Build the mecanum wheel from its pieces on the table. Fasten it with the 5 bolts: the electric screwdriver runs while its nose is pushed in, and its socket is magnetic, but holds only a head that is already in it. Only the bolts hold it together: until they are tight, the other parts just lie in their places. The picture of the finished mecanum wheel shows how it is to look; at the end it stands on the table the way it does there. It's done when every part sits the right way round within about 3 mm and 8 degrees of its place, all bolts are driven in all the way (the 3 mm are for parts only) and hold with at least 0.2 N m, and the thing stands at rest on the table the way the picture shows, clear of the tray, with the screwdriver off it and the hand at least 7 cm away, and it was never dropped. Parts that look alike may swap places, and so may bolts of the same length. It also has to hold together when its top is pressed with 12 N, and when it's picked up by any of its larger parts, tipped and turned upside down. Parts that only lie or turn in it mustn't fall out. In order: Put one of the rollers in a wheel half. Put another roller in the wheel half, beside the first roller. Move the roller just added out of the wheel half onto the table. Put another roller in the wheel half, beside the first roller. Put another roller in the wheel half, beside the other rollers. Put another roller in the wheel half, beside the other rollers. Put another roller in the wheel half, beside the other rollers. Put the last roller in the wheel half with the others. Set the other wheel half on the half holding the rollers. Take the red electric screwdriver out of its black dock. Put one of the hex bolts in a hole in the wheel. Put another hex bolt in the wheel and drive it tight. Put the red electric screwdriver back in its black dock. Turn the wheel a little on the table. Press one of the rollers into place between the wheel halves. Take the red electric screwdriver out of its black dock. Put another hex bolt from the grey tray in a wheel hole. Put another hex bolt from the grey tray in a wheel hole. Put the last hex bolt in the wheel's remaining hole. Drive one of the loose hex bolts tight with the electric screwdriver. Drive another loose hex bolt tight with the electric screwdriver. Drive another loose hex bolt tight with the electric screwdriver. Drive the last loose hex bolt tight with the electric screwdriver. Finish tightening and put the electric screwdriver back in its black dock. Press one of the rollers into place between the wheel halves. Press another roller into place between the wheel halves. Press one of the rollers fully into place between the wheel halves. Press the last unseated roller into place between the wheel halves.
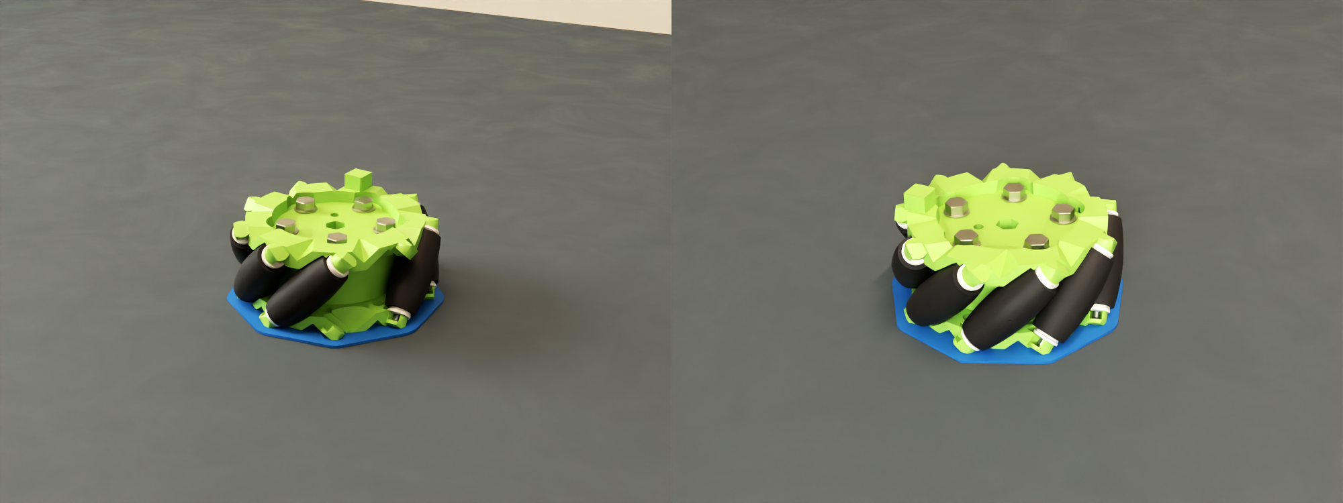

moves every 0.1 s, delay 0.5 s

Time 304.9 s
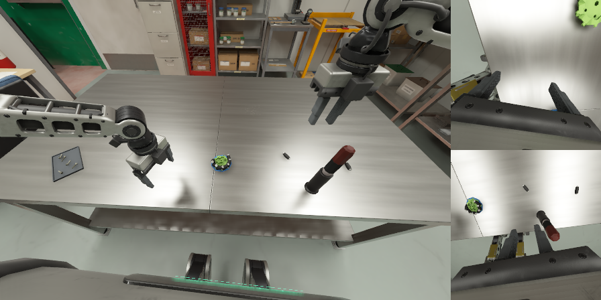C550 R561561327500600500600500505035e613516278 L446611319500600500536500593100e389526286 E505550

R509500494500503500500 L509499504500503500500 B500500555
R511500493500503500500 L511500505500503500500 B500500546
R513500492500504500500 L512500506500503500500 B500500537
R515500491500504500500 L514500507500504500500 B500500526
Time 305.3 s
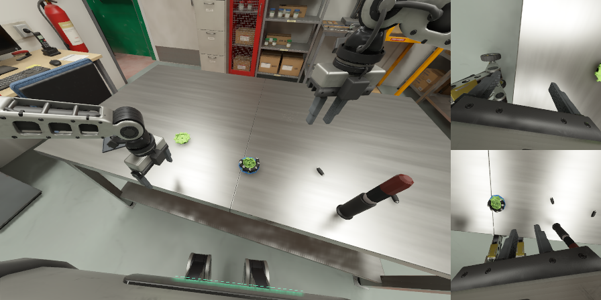C550 R560562327500600500600500506035e613516278 L446611319500600500536500593100e389527286 E505550

R516500490500504500500 L516499508500505500500 B500500516
R516500489500505500500 L517500508500505500500e516497515
R515500489500505500500 L516500507500504500500
R512501491500503500500 L513500505500503500500
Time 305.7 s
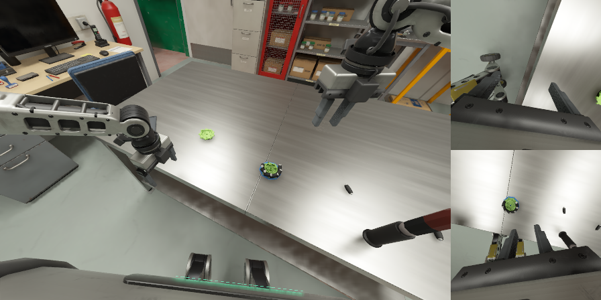C550 R564562325500600500600500502035e616517275 L449611320500600500539500592100e391527289 E505550

R507501495500502500500 L507500503500502500500
R503499498 L503500502
hold
R500500500
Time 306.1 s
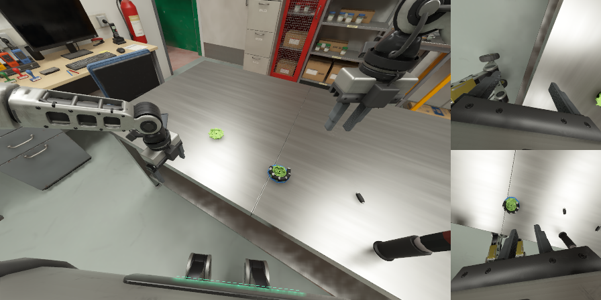C550 R571563320500600500600500495035e621518267 L457613324500600500546500589100e398528296 E505550

hold
hold
hold
hold
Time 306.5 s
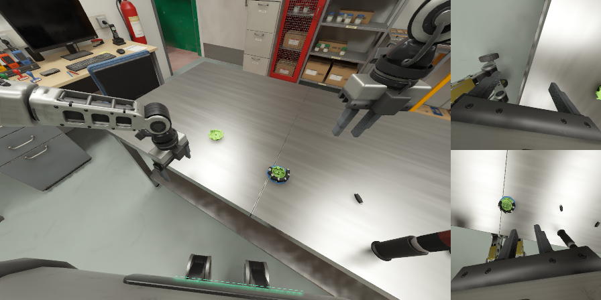C550 R574563318500600500600500492035e622519265 L459613325500600500548500588100e400528297 E505550

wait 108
R498500500500501501500
R492499501499503505500
R483498503498507510500
R472497505497512517500
R463495508496517522500
R459491512494521526500
R460486516493523528500
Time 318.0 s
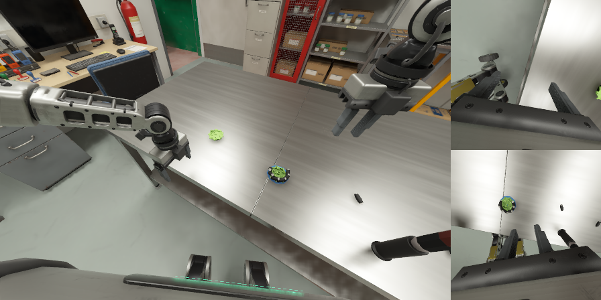C550 R573563318499600500600501491035e622519265 L459613325500600500548500588100e400528297 E505550

R463483520492525529500
R466480522491526528500e499506502
R471478525490526526500
R477476529490527525500
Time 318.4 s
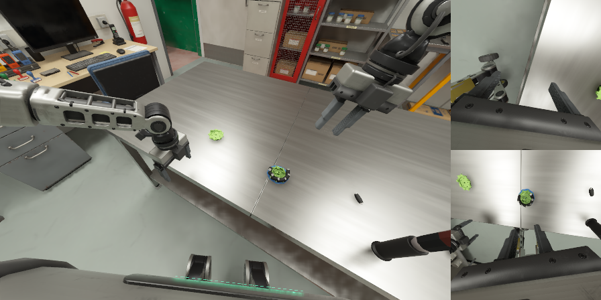C550 R560562321472596498592526471035e622521267 L459613325500600500548500588100e400528297 E505550

R483475533489528525500
R489476535488528525500
R495476538488528524500
R501478540488528523500
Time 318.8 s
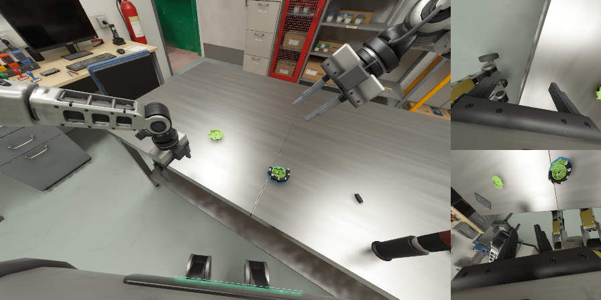C550 R543552331433574505553552433035e621524269 L459613325500600500548500588100e400528297 E505550

R508480540488528523500e500501500
R514484540487528523500
R521487540487528523500
R526492540487527522500
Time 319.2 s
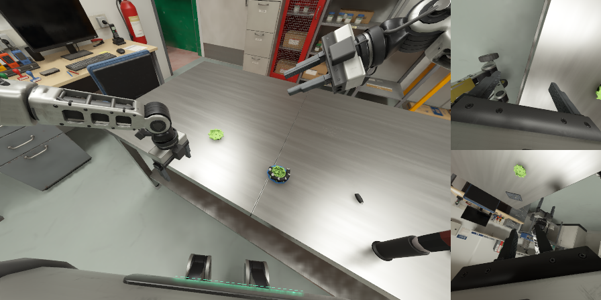C550 R538543343418552523508550414035e620526270 L459613325500600500548500588100e400528297 E505550

R531495539487528521500
R535497538487528521500
R539501535487528522500
R542507532486528522500
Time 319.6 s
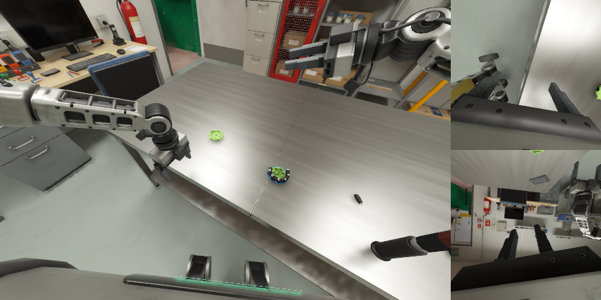C550 R543535363420529553452522415035e620529270 L459614325500600500548500588100e400528297 E505550

R544511528486528521500
R546514524487528520500
R549518519487528519500e483455507
R550522514487528519500
